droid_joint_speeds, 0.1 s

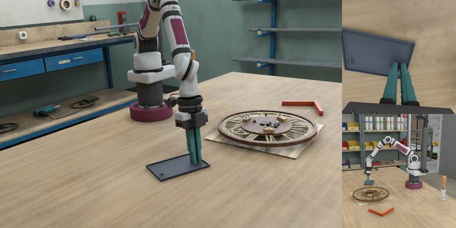R joints 31 50 92 -7 37 -28, 406 -234 16, 10 -3 -99, 25 97 0, 6. Camera 939 -892 428, -65 69 -31, 74 67 -6

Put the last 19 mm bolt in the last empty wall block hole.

[-0.06, -0.15, 0.07, -0.16, 0.05, 0.08, 1.00]
